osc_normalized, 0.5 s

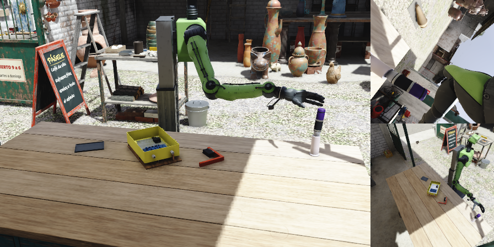R 630 -575 1002, 52 -85 -11, 84 53 -7, 96, tips 15 -12 123, 21 105 124, 4 106 125, -13 107 122. Base. Camera 155 -2298 1590, -7 93 -37, 100 6 -3

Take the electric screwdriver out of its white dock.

[-0.003, 0.001, -0.328, 0.002, 0.004, 0.006, -1.00, 0.000, 0.000, 0.000, 0.000, 0.000, 0.000, 0.000, 0.000, 0.000, 0.000, 0.000, 0.000, 0.000, 0.000, 0.000]
